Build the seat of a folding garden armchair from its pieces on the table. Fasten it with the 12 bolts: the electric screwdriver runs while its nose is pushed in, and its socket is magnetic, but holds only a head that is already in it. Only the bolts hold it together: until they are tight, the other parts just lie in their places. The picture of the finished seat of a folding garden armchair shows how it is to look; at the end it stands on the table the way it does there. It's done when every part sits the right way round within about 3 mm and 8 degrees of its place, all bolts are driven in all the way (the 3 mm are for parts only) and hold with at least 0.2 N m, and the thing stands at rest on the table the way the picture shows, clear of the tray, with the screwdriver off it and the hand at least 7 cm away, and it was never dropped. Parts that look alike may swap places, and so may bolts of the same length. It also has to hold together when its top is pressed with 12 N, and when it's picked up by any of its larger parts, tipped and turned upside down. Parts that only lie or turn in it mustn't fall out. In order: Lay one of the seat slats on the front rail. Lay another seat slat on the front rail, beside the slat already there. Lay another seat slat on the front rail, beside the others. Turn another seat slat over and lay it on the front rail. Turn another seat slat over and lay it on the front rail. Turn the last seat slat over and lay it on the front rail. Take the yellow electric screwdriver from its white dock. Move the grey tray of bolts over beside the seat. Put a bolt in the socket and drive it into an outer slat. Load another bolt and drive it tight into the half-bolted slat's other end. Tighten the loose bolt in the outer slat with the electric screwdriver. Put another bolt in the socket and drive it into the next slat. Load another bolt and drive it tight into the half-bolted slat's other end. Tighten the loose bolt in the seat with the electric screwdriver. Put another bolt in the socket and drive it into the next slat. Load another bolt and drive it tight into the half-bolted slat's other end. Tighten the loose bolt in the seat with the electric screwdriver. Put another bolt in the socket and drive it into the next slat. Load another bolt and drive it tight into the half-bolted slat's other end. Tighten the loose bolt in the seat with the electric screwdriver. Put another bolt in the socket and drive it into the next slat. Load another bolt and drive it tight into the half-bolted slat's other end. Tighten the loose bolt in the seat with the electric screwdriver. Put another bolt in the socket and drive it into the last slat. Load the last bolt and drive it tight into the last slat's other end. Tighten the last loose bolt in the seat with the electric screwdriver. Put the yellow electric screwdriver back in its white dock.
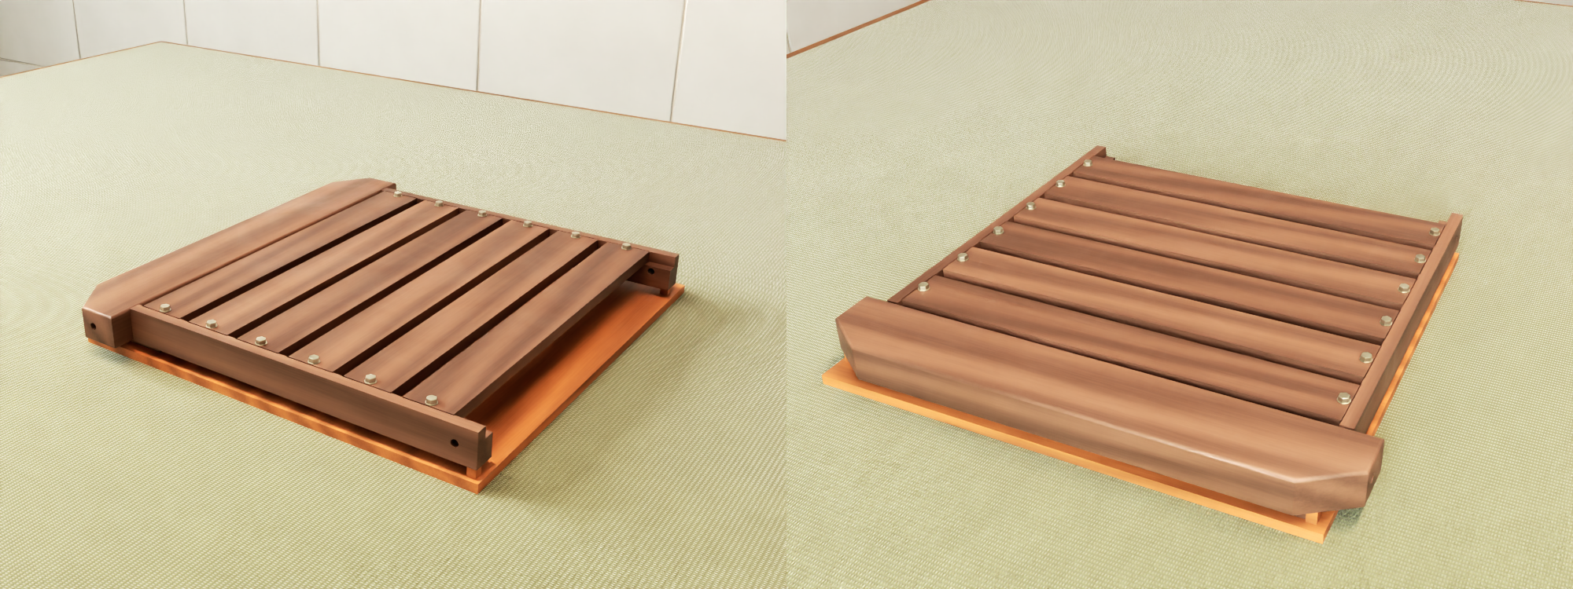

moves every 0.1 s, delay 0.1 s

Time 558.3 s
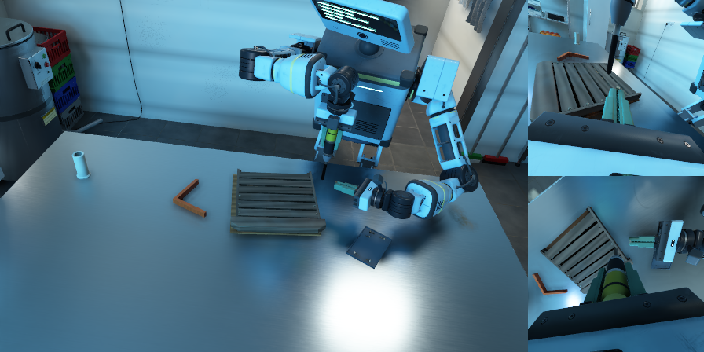C539 R569667499500600501594500465032e506625544 L576708499417515553554501584002e686705511

R526499493e523495490
R518502494
R509502497
hold
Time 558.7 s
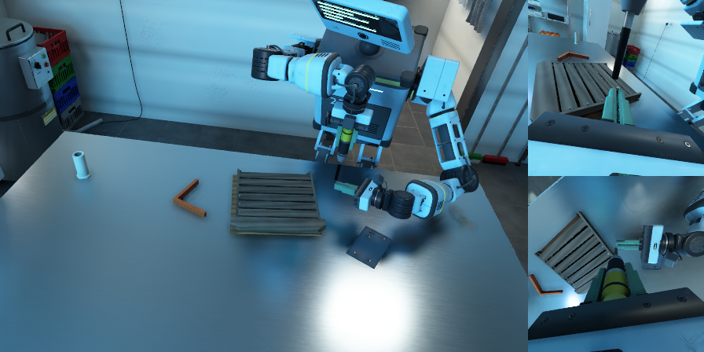C539 R576668497500600501593500464032e513624540 L576708499417515553554501584002e687705511

hold
R500499500
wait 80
R501501502
R502503504
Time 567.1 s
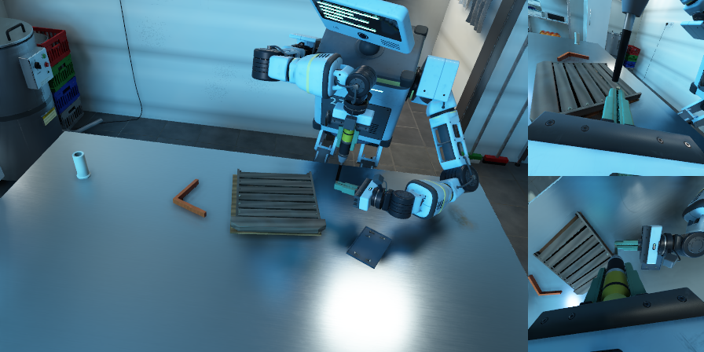C539 R576668497500600501593500464032e513624540 L576708499417515553554501584002e687705511

R502504504
R502504504
R501504502
R500504501
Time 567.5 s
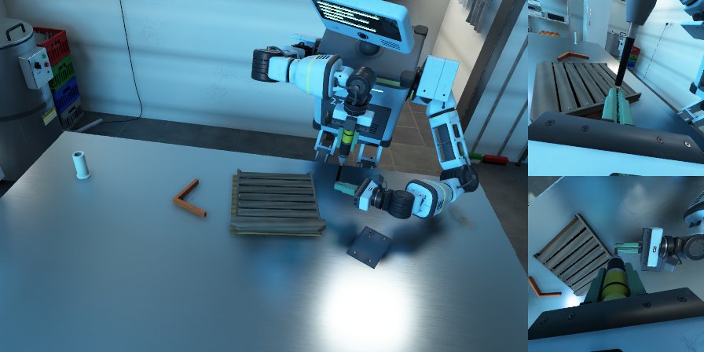C539 R577670498500600501593500464032e513625540 L576708499417515553554501584002e687705511

R500502499
R500501498
R501500498
R502500500499500500500
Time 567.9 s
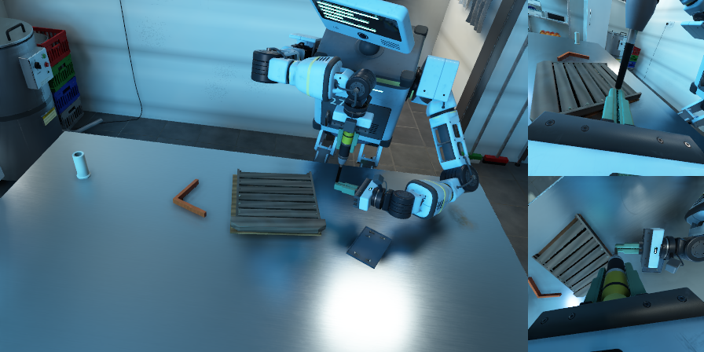C539 R577671498500600501593500464032e513626540 L576708499417515553554501584002e687705511

R502500501 L500499501
R501500502
R500500502
R499500502
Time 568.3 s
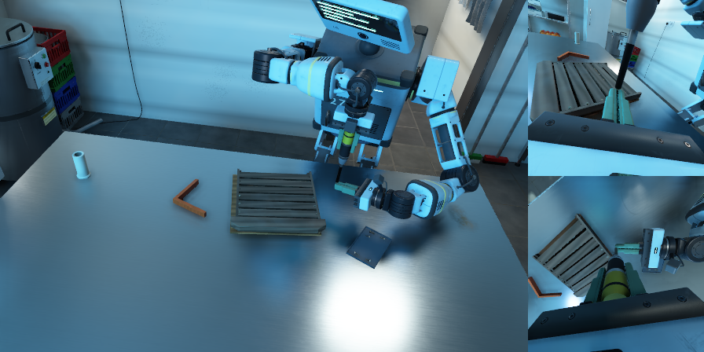C539 R577671499500600500593501464032e513626540 L576708499417515553554501584002e687705511

R498500501
R497501500
R498501499
R499501498
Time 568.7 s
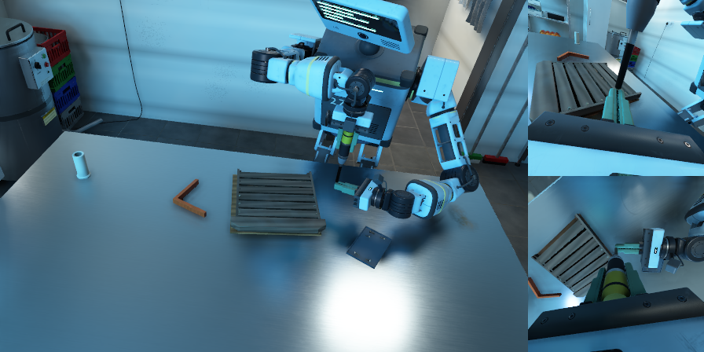C539 R576671499501600500593499464032e512626540 L576708499417515553554501584002e687705511

hold
R501502499
R501504500
R501506499
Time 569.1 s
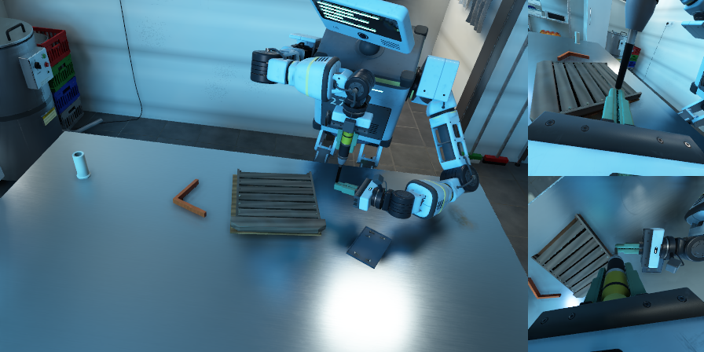C539 R576672498501600501593500464032e512626540 L576708499417516553554501584002e687705511

R501506499
hold
hold
hold
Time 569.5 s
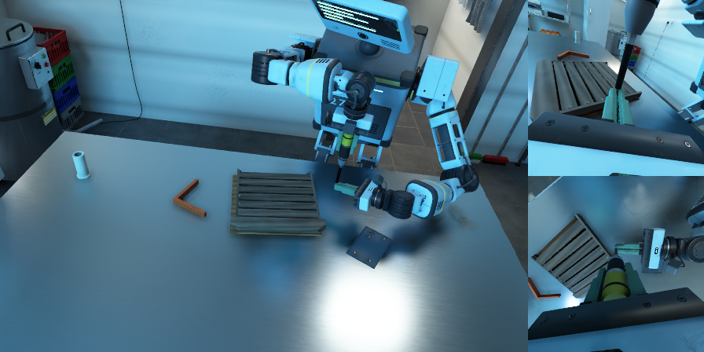C539 R577673498500600501593500464032e513627540 L576708499417516553554501584002e687705511

R499500499
R499497499
hold
hold
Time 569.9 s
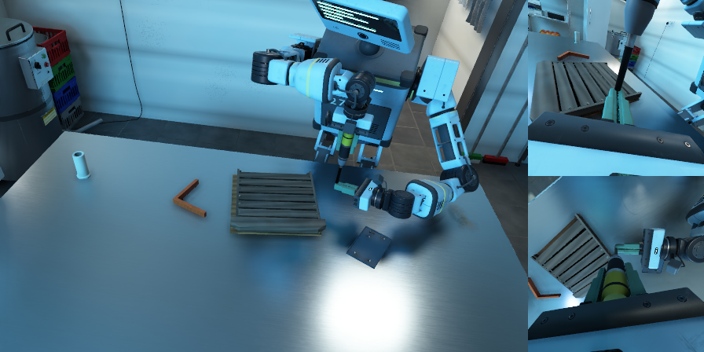C539 R577672498501600501593500464032e513626540 L576708499417515553554501584002e687705511

hold
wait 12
L500500500500501500514
L500500500500501500509
hold
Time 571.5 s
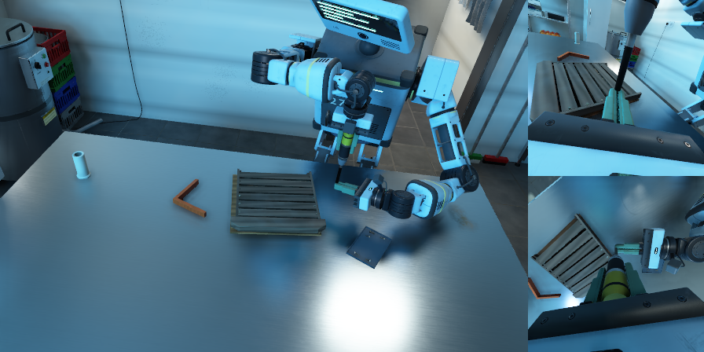C539 R576672498500600500593500464032e513626540 L576708499417515554554500584014e686705511

hold
hold
R500498500
R500496501
R501490501
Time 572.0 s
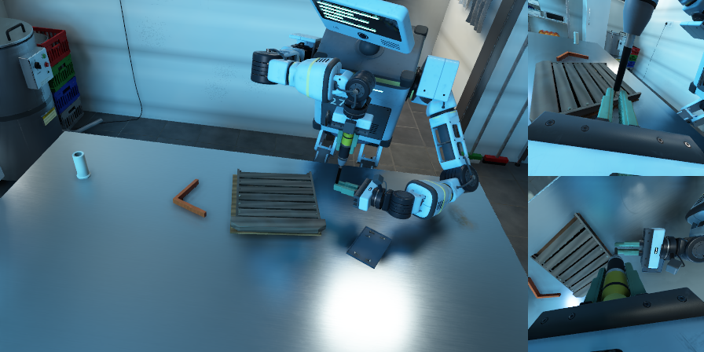C539 R576672498500600500593500464032e513626540 L576708499417515554554501584011e686705511

R498486502
R488488509
R477496516e476496513 L501500500
R471512521 L506499496
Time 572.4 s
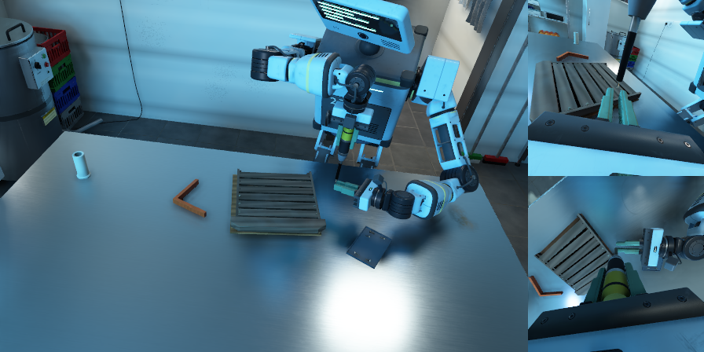C539 R573668501500600500593500464032e508624543 L576708499417515554554501584011e686705511

R471526522 L513498492498501501500
R476530518 L516500490490505503500
R482524513 L514503490481509505500
R489519508 L511505490472513507500
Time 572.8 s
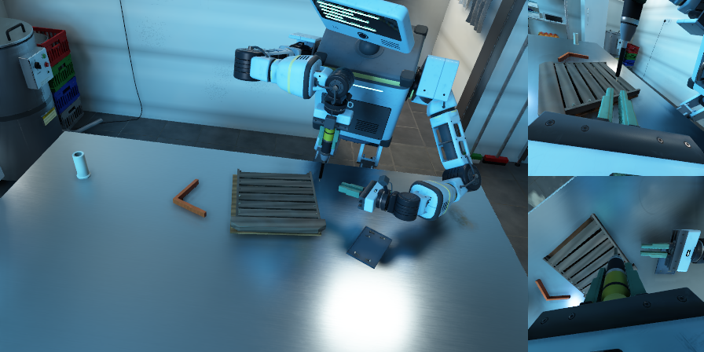C539 R562678509500600500593500464032e496631549 L581708496419518556558511581011e688703510

R494514505 L509507491467516508500
R497507502 L508508491464519509500
L508509491463520509500
R500499500 L508509491464522509500
